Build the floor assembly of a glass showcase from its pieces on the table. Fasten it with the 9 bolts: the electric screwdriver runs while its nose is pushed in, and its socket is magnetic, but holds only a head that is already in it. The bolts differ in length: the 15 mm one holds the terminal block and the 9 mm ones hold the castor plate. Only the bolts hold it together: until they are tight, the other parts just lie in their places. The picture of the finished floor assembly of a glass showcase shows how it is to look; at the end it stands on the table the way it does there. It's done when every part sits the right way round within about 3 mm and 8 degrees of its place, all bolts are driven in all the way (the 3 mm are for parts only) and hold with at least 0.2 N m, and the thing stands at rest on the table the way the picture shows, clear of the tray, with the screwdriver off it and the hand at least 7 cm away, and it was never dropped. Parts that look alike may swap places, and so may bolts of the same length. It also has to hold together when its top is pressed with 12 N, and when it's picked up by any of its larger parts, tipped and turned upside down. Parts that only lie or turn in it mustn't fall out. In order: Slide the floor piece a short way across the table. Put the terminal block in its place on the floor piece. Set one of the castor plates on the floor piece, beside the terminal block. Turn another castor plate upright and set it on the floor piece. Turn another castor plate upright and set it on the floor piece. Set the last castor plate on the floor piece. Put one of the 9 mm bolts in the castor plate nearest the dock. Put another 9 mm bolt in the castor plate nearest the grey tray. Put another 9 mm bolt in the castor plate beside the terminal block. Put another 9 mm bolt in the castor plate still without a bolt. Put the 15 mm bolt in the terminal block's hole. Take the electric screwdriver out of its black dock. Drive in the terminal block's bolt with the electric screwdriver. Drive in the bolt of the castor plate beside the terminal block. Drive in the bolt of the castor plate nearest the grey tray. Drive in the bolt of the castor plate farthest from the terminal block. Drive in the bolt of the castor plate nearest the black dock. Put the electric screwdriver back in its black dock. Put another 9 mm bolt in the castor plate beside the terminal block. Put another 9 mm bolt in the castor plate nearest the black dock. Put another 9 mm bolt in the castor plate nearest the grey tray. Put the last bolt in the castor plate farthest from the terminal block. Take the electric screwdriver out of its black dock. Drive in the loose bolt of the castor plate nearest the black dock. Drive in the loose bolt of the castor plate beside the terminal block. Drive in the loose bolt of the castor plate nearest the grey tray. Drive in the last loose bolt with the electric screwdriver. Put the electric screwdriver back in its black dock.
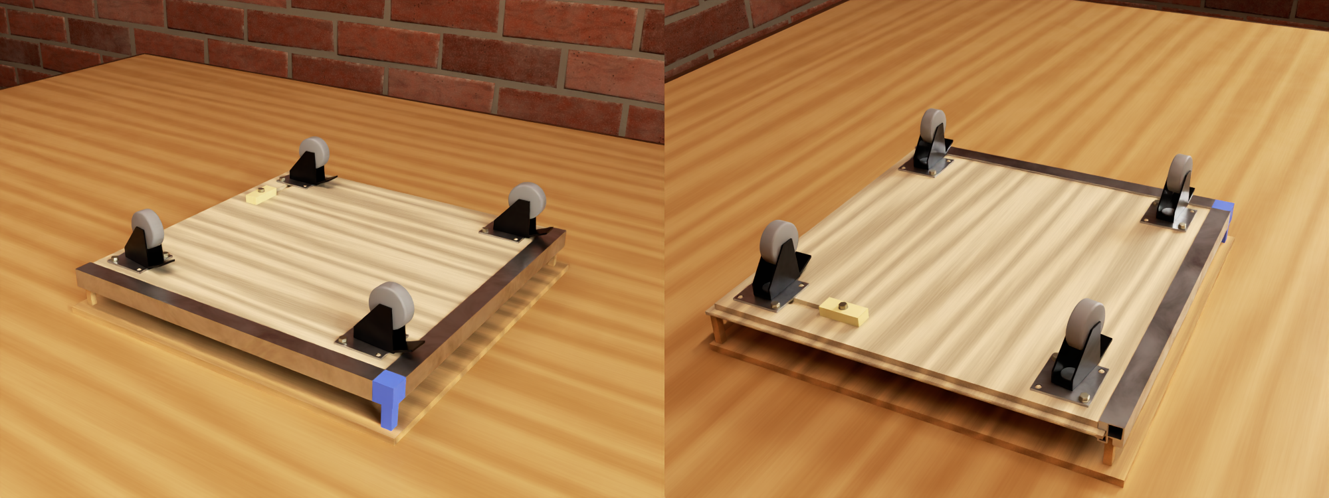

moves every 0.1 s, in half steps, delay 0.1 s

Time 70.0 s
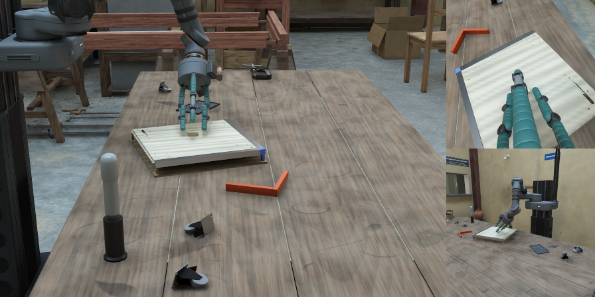C520 R477651713500570428414464464056e453547753

R501498493538500500500
R501498493538502500500
R499498494537502502500
R499500494537500502500
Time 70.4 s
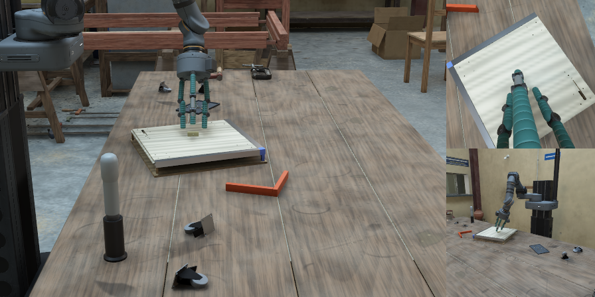C520 R477650712500589454414477455056e449535737

R499500494537500502500
R499498492537502502500
R501500493537500502500
R501500493533500501500
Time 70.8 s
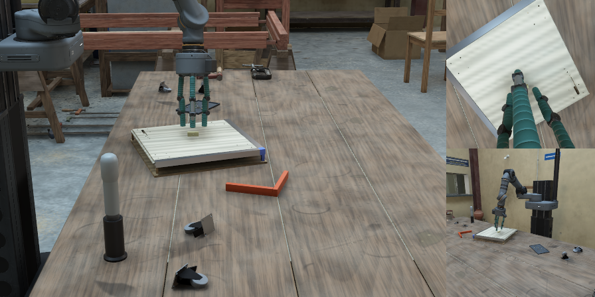C520 R477650711500597477414488451056e446528722

R501500496528500500500
R500500497522500502500
R500500497514500501500
hold
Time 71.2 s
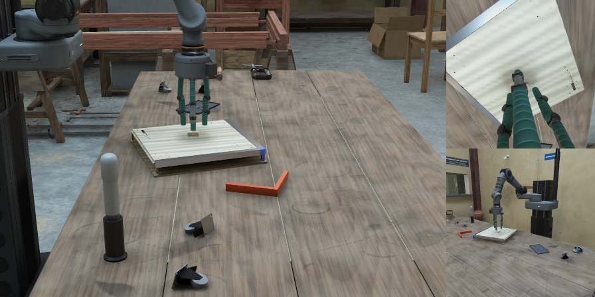C520 R477650710499600499414499449056e446526711

hold
hold
hold
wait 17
R500504500
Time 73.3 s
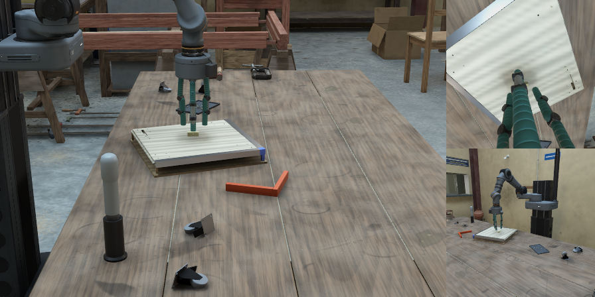C520 R477650710499600501414500449056e446526710

R499508502
R497516500
R496522499500498500500
R498522499
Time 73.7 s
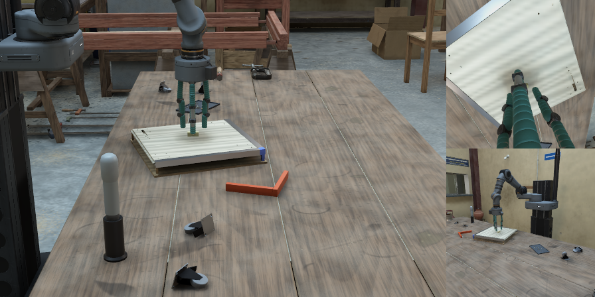C520 R477653710499600501414499449056e447528710

R500520500
R499516502
R499512502
hold
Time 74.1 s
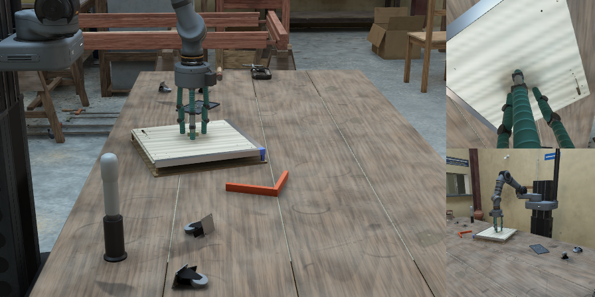C520 R477657710499600501414499448056e448531710

hold
R500500500500500500473
hold
hold
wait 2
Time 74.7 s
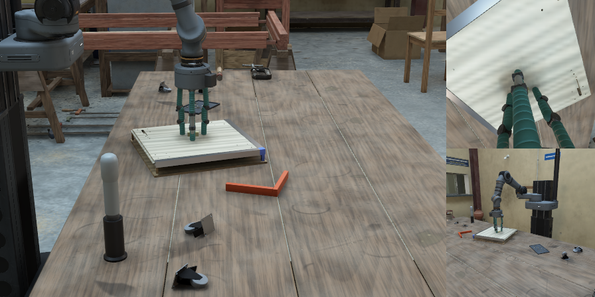C520 R477657710499600500414499448056e449531710

hold
hold
hold
hold
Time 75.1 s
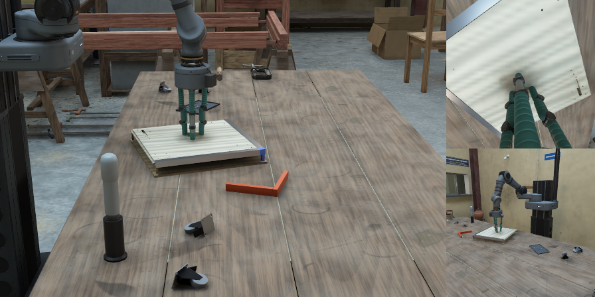C520 R477657710499600500414499448039e449531710

hold
hold
hold
hold
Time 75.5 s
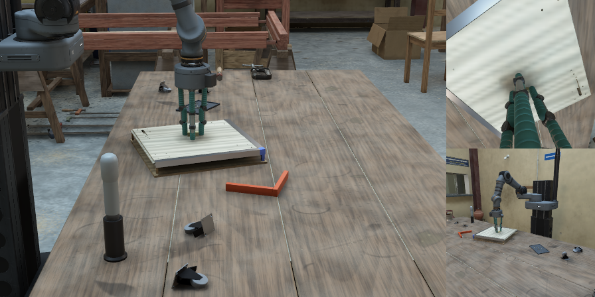C520 R477657710499600500414499448038e449531710

R500498500496500499500
R499498502487500500500
R499498504479500501500
R502496507470500499500
